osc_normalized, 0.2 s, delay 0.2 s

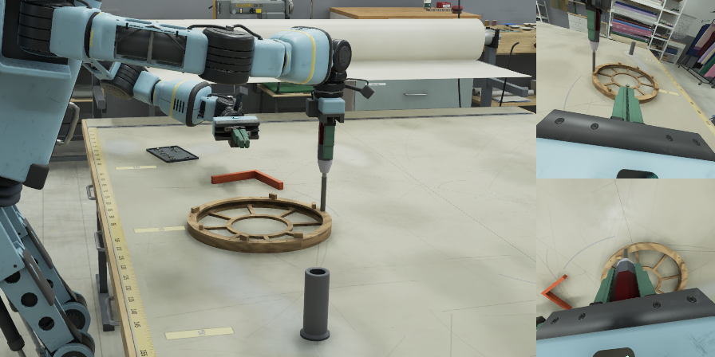R 618 -188 160, 0 0 -100, -9 -100 0, 32. L 494 59 123, -1 -99 -14, -100 1 0, 2. Base. Camera 29 -1913 620, 25 93 -28, 97 -25 2

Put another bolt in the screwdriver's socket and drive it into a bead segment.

[-0.075, -0.067, 0.009, 0.122, -0.134, 0.004, 1.00, 0.000, 0.000, 0.000, 0.000, 0.000, 0.000, 1.00, 0.000, 0.000, 0.000]
